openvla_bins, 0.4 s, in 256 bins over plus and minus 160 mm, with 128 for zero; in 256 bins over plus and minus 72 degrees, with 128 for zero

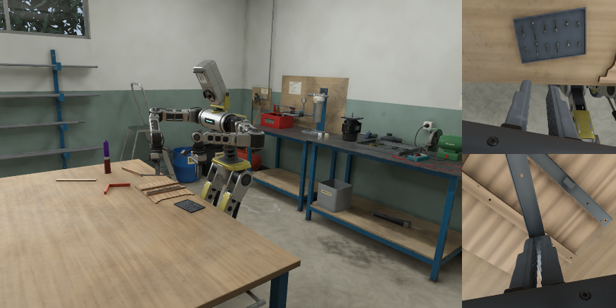R -437 111 1947, 1 99 11, -3 11 -99, 7. L -168 112 1698, -2 97 25, -42 -24 88, 20. Base. Camera 708, 3 -97 -25

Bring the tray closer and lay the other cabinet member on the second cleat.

126 140 134 138 81 122 10 128 128 128 128 128 128 46 128 128 128
